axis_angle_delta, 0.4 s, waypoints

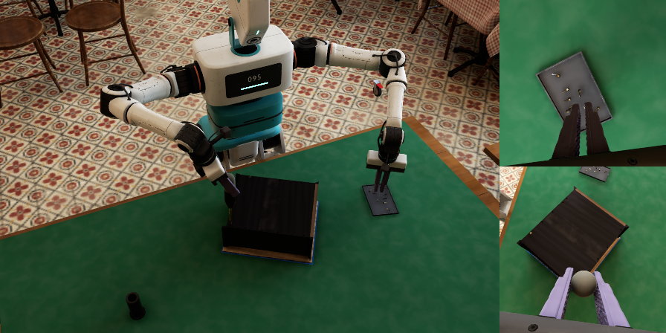R 490 -208 1064, -1 41 -91, 100 1 0, 33. L 474 360 811, -3 2 -100, -54 -84 0, 9. Base. Camera 1447 -502 2160, -66 24 -71, 36 93 -2

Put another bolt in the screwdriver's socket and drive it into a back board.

right position: 0.0 0.0 0.1; rotation: 0.88 -0.22 -0.43 0.1; gripper: 0.1
left position: 0.1 0.0 -0.5; rotation: -0.31 -0.56 -0.77 0.2; gripper: 1.0
base: 0.0 0.0 0.0
